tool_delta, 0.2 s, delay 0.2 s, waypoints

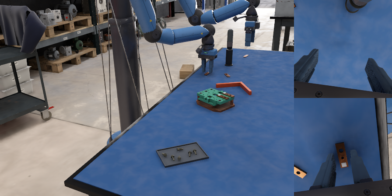R 314 536 1621, 0 100 0, -84 0 54, 31. L 569 407 1701, 0 100 0, 49 0 87, 94. Base. Camera 559, -2 39 92, 100 6 0

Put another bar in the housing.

R500498505 L500500500500500500500 B500500500
